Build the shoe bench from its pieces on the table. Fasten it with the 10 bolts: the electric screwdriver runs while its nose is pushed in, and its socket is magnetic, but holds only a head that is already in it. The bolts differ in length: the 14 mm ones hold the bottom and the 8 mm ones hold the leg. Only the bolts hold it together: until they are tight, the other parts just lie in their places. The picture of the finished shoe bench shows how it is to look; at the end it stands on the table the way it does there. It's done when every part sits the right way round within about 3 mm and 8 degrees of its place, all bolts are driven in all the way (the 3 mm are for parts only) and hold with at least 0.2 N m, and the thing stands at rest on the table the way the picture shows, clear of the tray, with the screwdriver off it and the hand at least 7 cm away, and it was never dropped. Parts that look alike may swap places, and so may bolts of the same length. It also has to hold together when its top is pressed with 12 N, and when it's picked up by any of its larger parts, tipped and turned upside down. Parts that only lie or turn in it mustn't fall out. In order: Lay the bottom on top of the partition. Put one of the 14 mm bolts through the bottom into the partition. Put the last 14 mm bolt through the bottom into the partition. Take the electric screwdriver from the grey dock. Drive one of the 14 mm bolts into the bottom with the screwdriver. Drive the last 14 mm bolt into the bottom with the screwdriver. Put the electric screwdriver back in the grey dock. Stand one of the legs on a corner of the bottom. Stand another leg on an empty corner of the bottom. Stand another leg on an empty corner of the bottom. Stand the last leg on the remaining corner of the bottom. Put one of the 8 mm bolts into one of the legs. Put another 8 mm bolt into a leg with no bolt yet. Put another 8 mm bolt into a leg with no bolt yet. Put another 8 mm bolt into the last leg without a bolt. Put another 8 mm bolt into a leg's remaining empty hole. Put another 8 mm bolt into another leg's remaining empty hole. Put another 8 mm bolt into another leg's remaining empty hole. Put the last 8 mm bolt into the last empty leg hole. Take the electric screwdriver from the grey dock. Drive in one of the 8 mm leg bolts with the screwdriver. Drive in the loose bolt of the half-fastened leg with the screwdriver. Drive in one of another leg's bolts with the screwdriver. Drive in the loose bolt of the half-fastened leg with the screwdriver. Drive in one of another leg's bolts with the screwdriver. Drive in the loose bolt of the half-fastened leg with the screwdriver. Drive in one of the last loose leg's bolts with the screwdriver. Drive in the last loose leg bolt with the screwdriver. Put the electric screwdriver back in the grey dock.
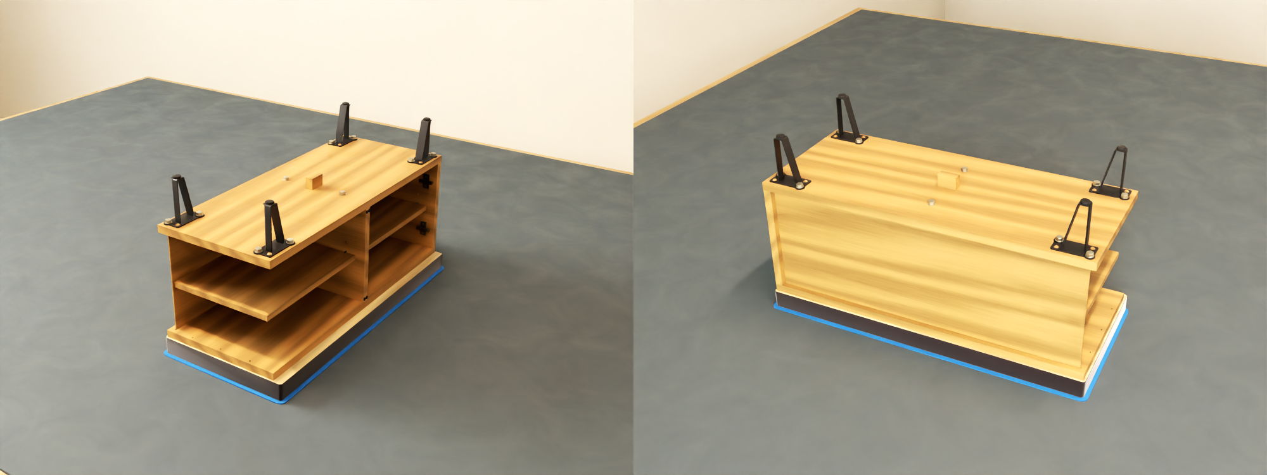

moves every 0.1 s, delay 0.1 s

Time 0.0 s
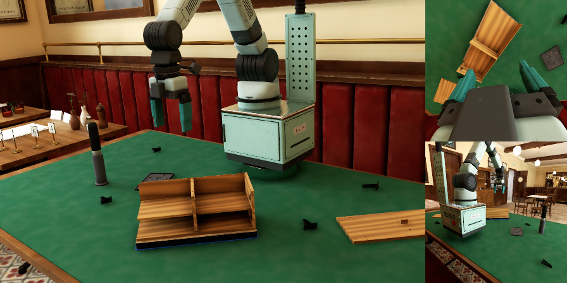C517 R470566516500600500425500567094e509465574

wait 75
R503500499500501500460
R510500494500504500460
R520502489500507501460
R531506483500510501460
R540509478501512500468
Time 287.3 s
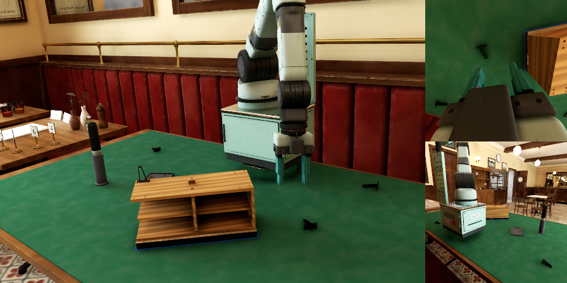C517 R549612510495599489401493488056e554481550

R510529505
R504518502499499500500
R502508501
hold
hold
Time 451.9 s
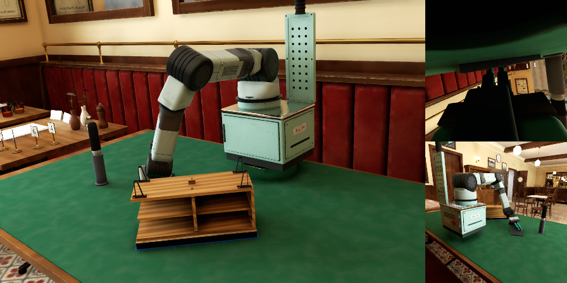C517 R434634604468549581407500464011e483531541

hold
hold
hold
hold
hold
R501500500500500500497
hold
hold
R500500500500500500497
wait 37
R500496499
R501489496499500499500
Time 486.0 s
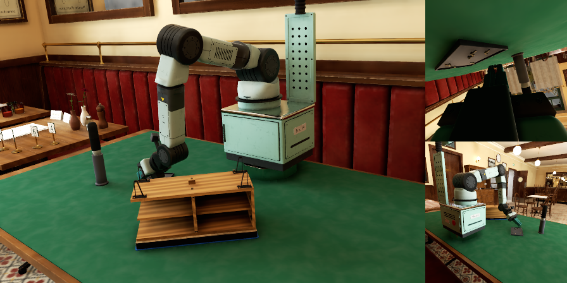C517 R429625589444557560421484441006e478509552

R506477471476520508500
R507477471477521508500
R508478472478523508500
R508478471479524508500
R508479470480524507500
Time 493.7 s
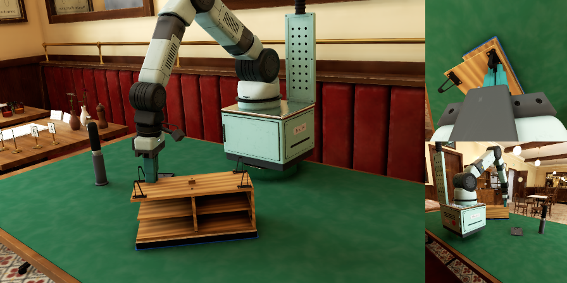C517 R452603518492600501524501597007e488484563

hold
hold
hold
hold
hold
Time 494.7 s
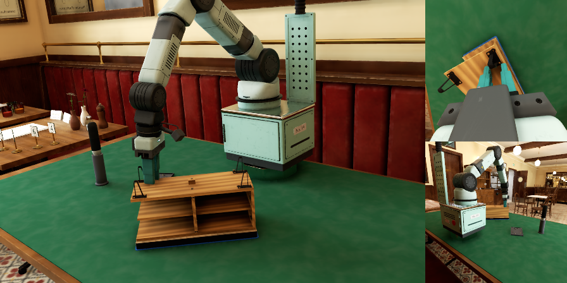C517 R452603518493600501524501597022e488484563

hold
hold
hold
hold
hold
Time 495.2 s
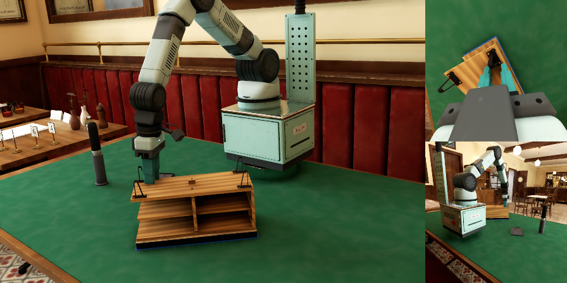C517 R452603518493600501524501597022e488484563

hold
hold
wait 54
R501493500
R502483500500500500506e503490509
R504470501498502502500
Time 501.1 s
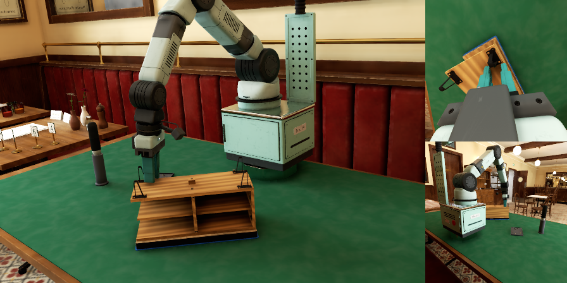C517 R452600518492600501524501597027e489482564

R505460504496504504500
R501466512492511508500
R495481522488518512500
R491495530485523513500
R490505533483525512500
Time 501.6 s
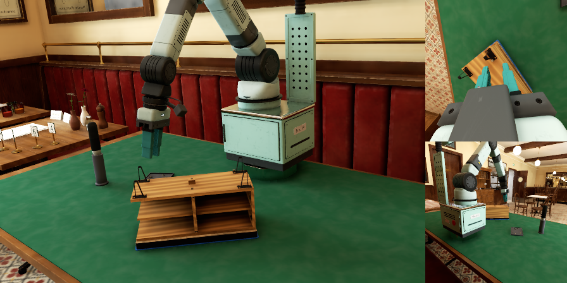C517 R451587527476596487545523586028e501468574

R489511536483526510500
R488515537482526507500
R486519539481526504500
R485523542480526502500
R487526541480524500500e458517515
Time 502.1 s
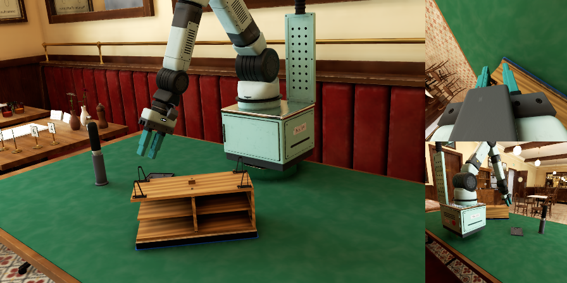C517 R443596547457586472574551543028e497470576

R490529540479523498500
R493531539477522496500
R494530538476521494500
R496531538475519492500
R497530536474517492500
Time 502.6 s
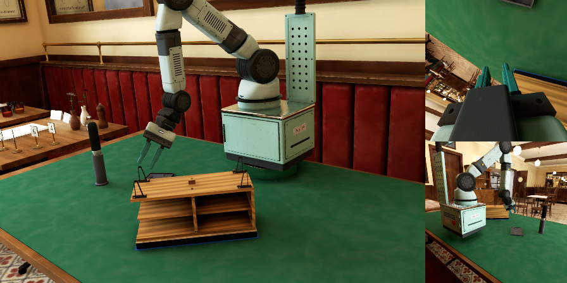C517 R438611567452576457587548488028e468485593

R500529535472514491500
R502528534471512490500e468551579
R504525529471509489500
R505522524472507490500
R505516518476504492500
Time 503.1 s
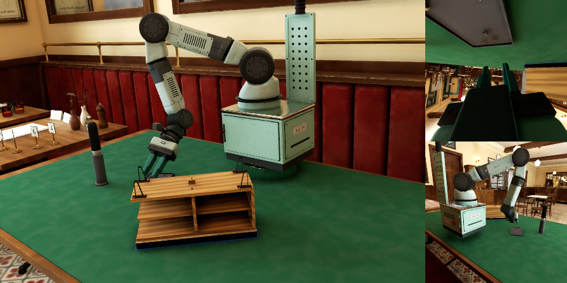C517 R438625583455558432587514453028e451511632

R504511513482502495500e501531537
R503506507490500497500
hold
R500500501
R500500500500500500500
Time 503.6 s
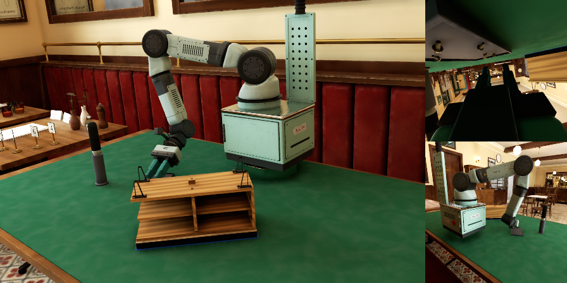C517 R440628587457548424587500451028e451520642

R500500500
hold
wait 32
R500500500500500500483
R500501500
R500503500
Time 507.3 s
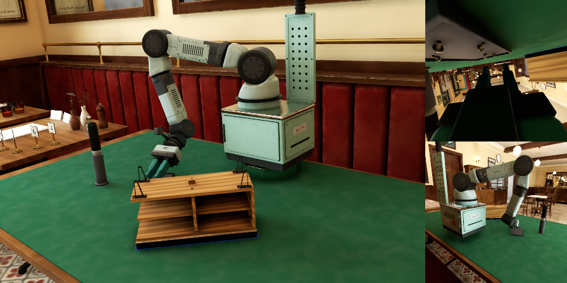C517 R440628587457548424587500451015e451520642

R501504500
R502504500
R502504501
R501505501
R500505500
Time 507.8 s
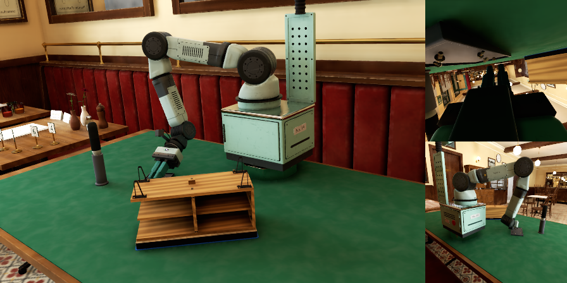C517 R440631587457548424587500451011e451523643

R499505499
R499504499
R500504500
R500503500
hold
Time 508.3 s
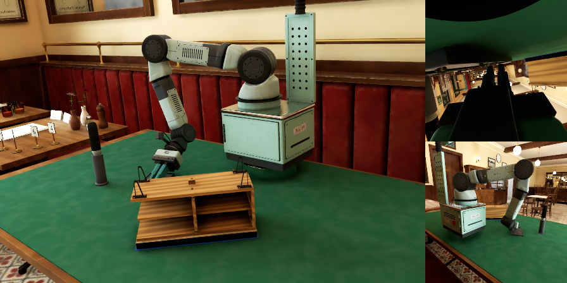C517 R440633587457548424587500451011e450525643

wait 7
R500501500
R500502500
R500503500
R500503500
R500503500
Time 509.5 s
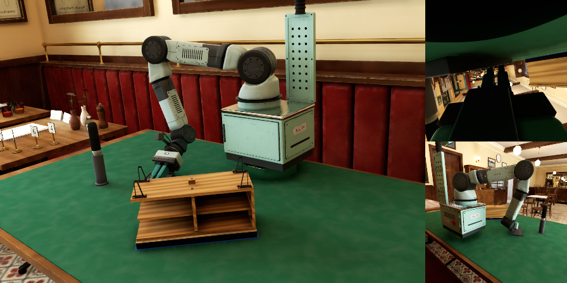C517 R440634587457548424587500451011e450526643

R500500500
hold
hold
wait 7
R500500500500500500497
hold
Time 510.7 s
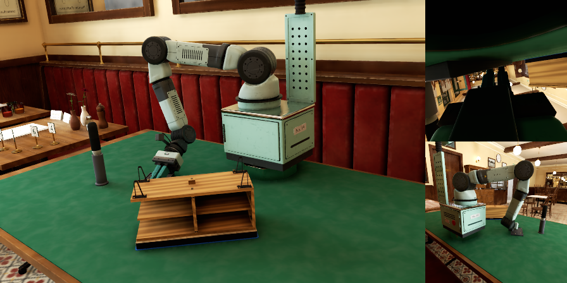C517 R440634587457548424587500451011e450526643

R500500500500500500497
R500500500500500500497
hold
hold
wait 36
R500494500501501501500
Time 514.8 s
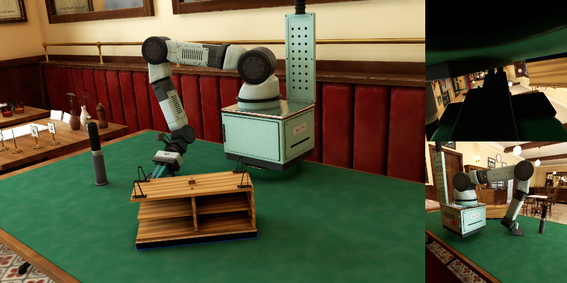C517 R440634587457548424587500451006e450526643

R500485499503501502500
R498478492510500505500
R495475483520499508500
R493471474526497509500
R493467469528494507500e517435421
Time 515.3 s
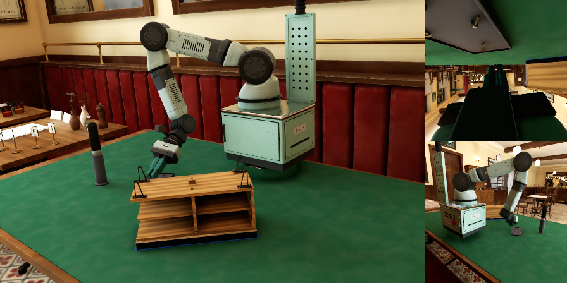C517 R439622581451560437586522455006e452507627

R494465465527492504500
R496464463525491502500
R498467462523490501500
R499468460522488499500
R500470461521488498500
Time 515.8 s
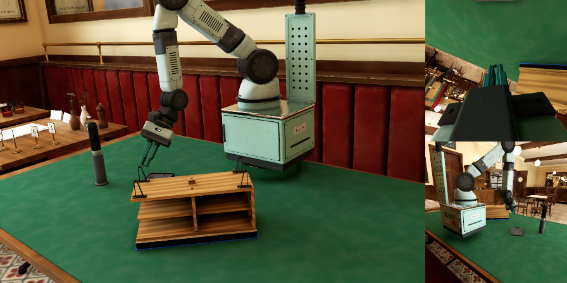C517 R438605561456581460590541486006e475477594

R501468457520487497500
R504470455519486496500
R506473455519486496500
R509477453519485495500
R512480451518484494500e520503472
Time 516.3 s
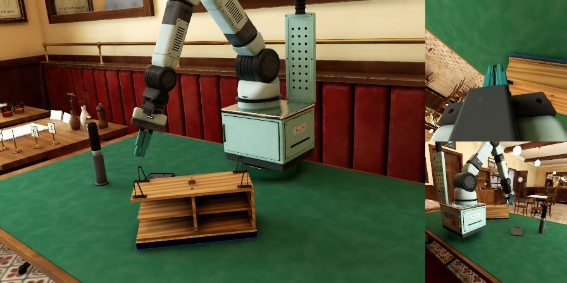C517 R441590538468593482590536524006e498469576

R514484451517484494500
R514488452516485494500
R517494449515484492500
R517500452513484492500e490524474
R519509452511484491500
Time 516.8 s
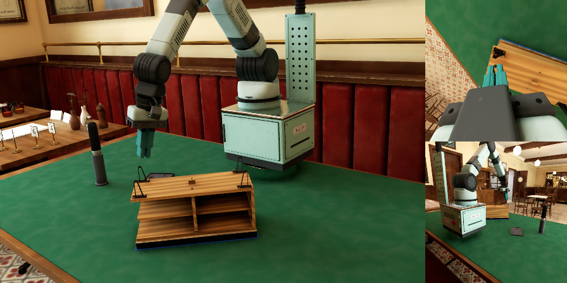C517 R451584511481598502581514557006e500477562

R517516458508486492500
R514520465505488493500
R510519475502492495500
R505513487500496497500
R502505496
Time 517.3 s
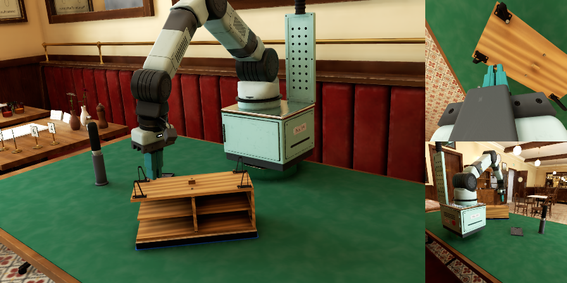C517 R458593496491599509570500572006e496490551

hold
R500500500
hold
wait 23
R498501499
R494504496
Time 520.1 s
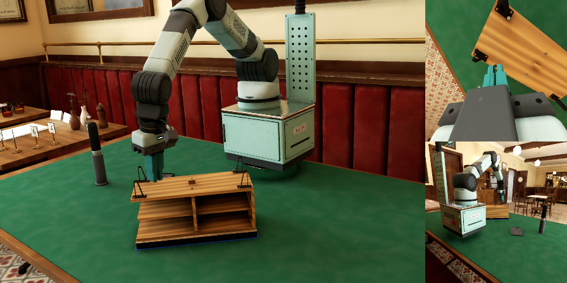C517 R458593496491599508570500572006e496490551

R490509493
R488513491
R489516492
R492515495
R496512498
